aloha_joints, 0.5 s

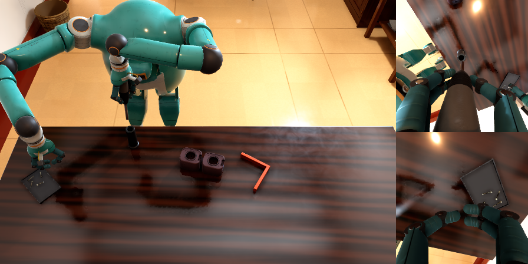R joints 92 72 -74 89 -86 83 -74, 540 -311 857, -4 1 -100, 36 -93 -2, 5, tips 0 -11 130, 12 11 130, -12 11 130. L joints 123 42 -66 109 -70 94 67, 365 -24 1051, 0 -6 -100, 87 -50 3, 25, tips 0 21 145, 12 -20 146, -12 -21 146. Torso joints 426. Base. Camera 1255 255 1935, -64 0 -77, -1 100 1
[2.153, 0.726, -1.154, 1.899, -1.219, 1.632, 1.172, 0.19, 0.000, 0.021, 0.145, 0.012, -0.020, 0.146, -0.012, -0.021, 0.146, 1.605, 1.253, -1.291, 1.545, -1.500, 1.441, -1.287, 0.04, 0.000, -0.011, 0.130, 0.012, 0.011, 0.130, -0.012, 0.011, 0.130, 0.426, 0.000, 0.000, 0.000]

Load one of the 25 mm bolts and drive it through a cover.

[2.151, 0.726, -1.156, 1.898, -1.219, 1.632, 1.170, 0.08, 0.000, 0.003, 0.138, 0.012, -0.007, 0.142, -0.012, -0.007, 0.141, 1.486, 1.316, -1.351, 1.449, -1.484, 1.317, -0.967, 0.04, 0.000, -0.011, 0.129, 0.012, 0.010, 0.130, -0.012, 0.010, 0.131, 0.427, 0.000, 0.000, 0.000]
